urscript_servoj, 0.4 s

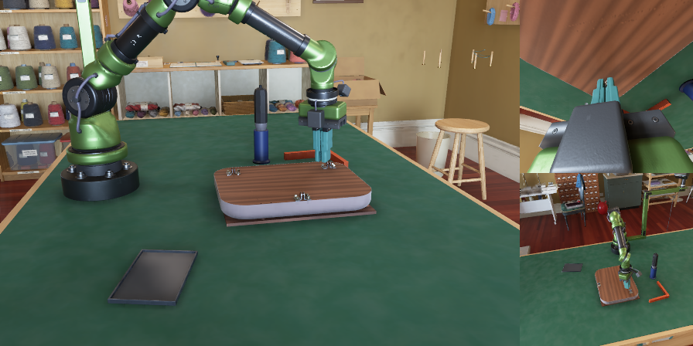R joints 25 42 21 81 -30 66 108, 504 -86 74, 6 6 -100, -77 64 -1, 5. Camera 200 -1078 375, 15 94 -32, 99 -16 -1
servoj([0.4372, 0.7415, 0.3650, 1.4184, -0.5204, 1.1435, 1.8933])
rq_move(241)

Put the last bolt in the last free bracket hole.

servoj([0.4330, 0.7593, 0.3595, 1.4165, -0.5179, 1.1247, 1.8997])
